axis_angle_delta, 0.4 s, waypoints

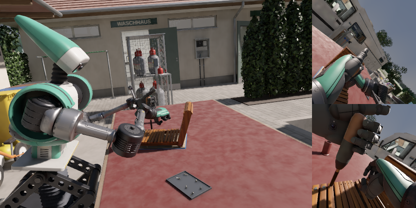R 533 239 96, 27 42 -87, 75 47 46, 0, tips 18 36 106, 18 59 108, 7 44 74, -10 40 66, -21 39 60. L 462 229 230, -1 -100 7, -99 0 -12, 0, tips 67 -95 79, 22 -47 80, 5 -44 79, -11 -37 75, -29 -44 76. Base. Camera 361 -936 481, 11 97 -22, 99 -14 -9

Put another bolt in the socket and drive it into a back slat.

right position: 0.0 0.0 0.0; thumb: 0.0 0.0 0.0; index: 0.0 0.0 0.0; middle: 0.0 0.0 0.0; ring: 0.0 0.0 0.0; little: 0.0 0.0 0.0
left position: 0.0 0.0 -0.1; rotation: -0.65 0.74 0.20 0.1; gripper: 0.0; thumb: -0.2 -0.1 0.0; index: 0.0 0.0 -0.3; middle: 0.1 0.0 -0.3; ring: 0.0 0.0 -0.4; little: 0.0 0.0 -0.1
base: 0.0 0.0 0.0
